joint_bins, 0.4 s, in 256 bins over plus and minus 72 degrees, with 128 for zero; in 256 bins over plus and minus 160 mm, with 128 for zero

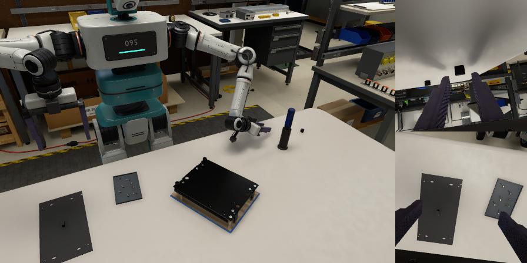R joints 119 67 -111 120 -78 89 -130, 379 -302 261, 0 0 -100, 0 100 0, 128. L joints 67 55 -122 89 -139 100 159, 323 589 30, -16 89 -42, -99 -17 0, 36. Torso joints 395. Base. Camera 1187 -244 782, -73 38 -57, 45 89 2

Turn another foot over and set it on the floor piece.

128 128 128 128 128 128 128 255 125 126 128 124 128 126 130 72 128 128 128 128
